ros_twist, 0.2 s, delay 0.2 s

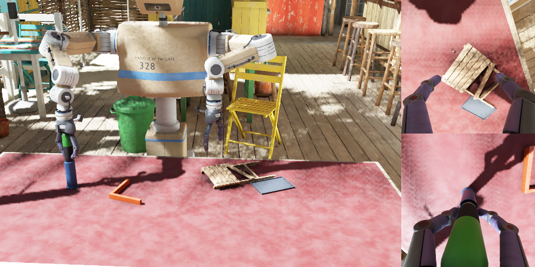R 471 -314 140, 0 0 -100, 50 86 0, 28, tips 0 -23 145, 0 22 145. L 345 235 151, 0 0 -100, -89 45 0, 100, tips 0 58 146, 0 -58 147. Base. Camera 1935 267 828, -93 -5 -37, -5 100 0

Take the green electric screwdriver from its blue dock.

right_twist: {linear: {x: -0.003, y: -0.001, z: 0.132}, angular: {x: 0.00, y: 0.00, z: 0.00}}
right_gripper: {position: 0.013}
right_thumb: {thumb_x: 0.000, thumb_y: 0.000, thumb_z: 0.000}
right_index: {index_x: 0.000, index_y: 0.000, index_z: 0.000}
left_twist: {linear: {x: 0.001, y: -0.002, z: 0.000}, angular: {x: 0.00, y: 0.00, z: 0.00}}
left_gripper: {position: 0.100}
left_thumb: {thumb_x: 0.000, thumb_y: 0.000, thumb_z: 0.000}
left_index: {index_x: 0.000, index_y: 0.000, index_z: 0.000}
cmd_vel: {linear: {x: 0.000, y: 0.000}, angular: {z: 0.00}}
